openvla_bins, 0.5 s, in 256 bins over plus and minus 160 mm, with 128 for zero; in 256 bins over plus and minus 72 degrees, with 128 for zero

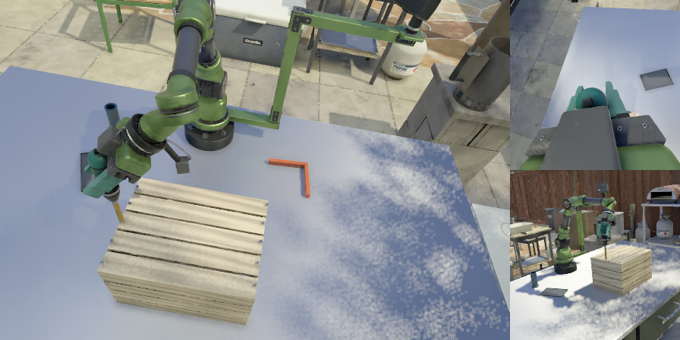R -283 17 585, -77 52 37, -24 -77 59, 39. Camera 840, 12 -62 -77

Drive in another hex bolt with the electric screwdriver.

127 132 133 128 128 128 79
